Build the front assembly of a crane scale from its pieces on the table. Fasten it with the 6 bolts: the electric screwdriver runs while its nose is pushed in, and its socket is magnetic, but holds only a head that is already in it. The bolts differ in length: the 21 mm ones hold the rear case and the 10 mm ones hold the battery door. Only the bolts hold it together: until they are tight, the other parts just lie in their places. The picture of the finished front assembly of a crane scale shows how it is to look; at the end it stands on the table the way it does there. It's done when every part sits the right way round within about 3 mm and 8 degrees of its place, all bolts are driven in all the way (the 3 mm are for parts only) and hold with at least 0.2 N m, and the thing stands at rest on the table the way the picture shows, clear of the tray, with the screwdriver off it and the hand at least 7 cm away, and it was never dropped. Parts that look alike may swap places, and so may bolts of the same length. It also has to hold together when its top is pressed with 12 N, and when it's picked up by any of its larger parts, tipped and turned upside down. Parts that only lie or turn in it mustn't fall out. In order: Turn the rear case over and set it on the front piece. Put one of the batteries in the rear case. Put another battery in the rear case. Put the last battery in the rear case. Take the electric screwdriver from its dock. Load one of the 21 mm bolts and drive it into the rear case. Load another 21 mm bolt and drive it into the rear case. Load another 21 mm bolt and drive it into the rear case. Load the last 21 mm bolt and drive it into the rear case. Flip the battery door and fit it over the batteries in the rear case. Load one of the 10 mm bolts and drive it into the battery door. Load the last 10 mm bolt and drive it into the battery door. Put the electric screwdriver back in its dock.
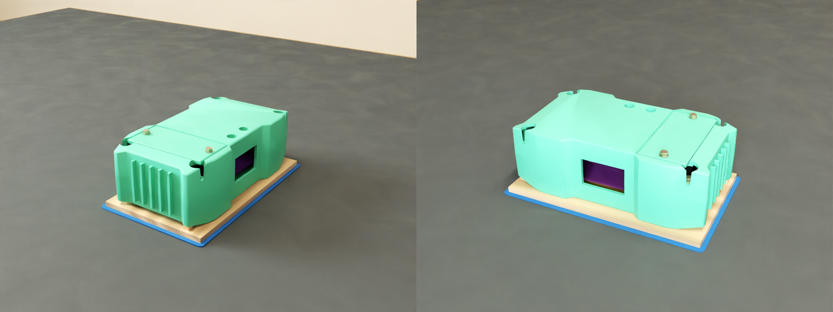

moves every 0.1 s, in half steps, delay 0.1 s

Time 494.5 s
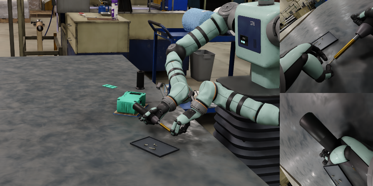C516 R505632614429491430478597510000t513547599i520542604m504529600e543585706 L538642598477596518571504570006t514474590i515447591m505464562e627610565

R490474520510498511500
R481456532519496519500
R474440544524496528500
R472430549528496533500
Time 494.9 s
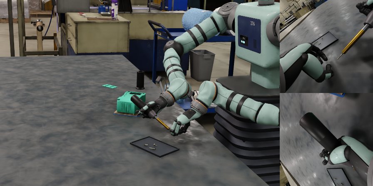C516 R502626619431491428467592519000t513547599i520542604m504529600e541582709 L538642598477596518571504570006t514474590i515447591m505464562e627610565

R474430549530496534500
R478432547531494536500
R484432547531494538500 L501496502500502500500
R487438544531494536500 L493488511501506502500
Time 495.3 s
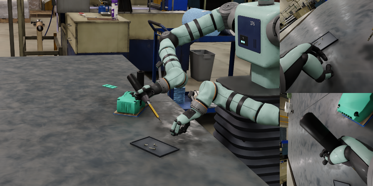C516 R497611629437490423444574536000t513547599i520542604m504529600e535573718 L538642598477596518571504570006t514474590i515447591m505464562e627610565

R487442542531496536500 L483478520502512506500
R487444542531496536500e488456527 L467468534507520508500e462484487
R488448542531494536500 L450460546509530510500
R490454541531494536500 L438460556513538513500
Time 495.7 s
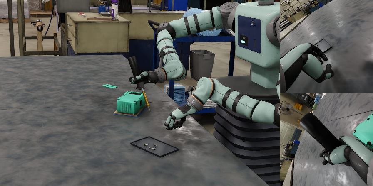C516 R494600639443492418425546548000t513547599i520542604m504529600e532564725 L532638604476594524579505561006t514474590i515447591m505464562e623608564

R492458540531494536500 L433466564515544514500
R494462540528494535500 L430472569517546513500
R497470535527496531500 L429476572518546511500
R497488524520498523500 L430478569518544511500e420456501
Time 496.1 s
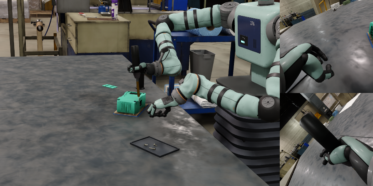C516 R492592647448497415415513551000t513547599i520542604m504529600e531555732 L517632618478589541594508533006t514474590i515447591m505464562e609602562

R499506511510498511500 L433476560518540509500
R501508504 L445480545515532506500
L463484533512524504500
L481488519508514504500
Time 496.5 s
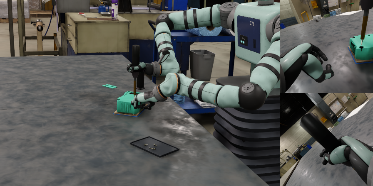C516 R492593650449498414414503551000t513547599i520542604m504529600e532554734 L504628631487582555599510508006t514474590i515447591m505464562e593593563

hold
L503496501
hold
hold
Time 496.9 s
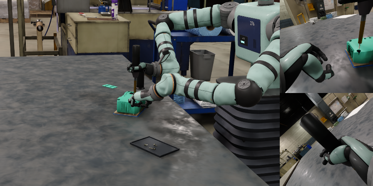C516 R492593650449498414414503551000t513547599i520542604m504529600e532554734 L502627632489581558599511504006t514474590i515447591m505464562e589590563

hold
hold
hold
hold
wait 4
